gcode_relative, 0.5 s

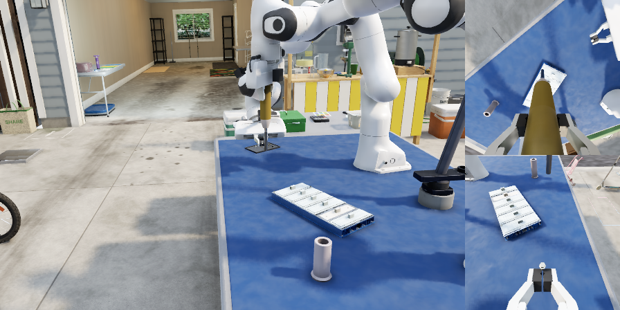R 528 -297 903, 0 85 -53, 100 0 -1, 2. L 541 -103 1120, 0 -1 -100, -55 -83 1, 35. Camera 710 1047 1322, -5 -94 -33, -100 6 -3

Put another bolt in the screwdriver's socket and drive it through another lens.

T1 G91 G1 X8.1 Y101.4 Z7.2 A13.9 B-0.2 C-0.1 S4.3
T2 G91 G1 X0.0 Y0.0 Z0.0 A0.0 B0.0 C0.0 S24.6
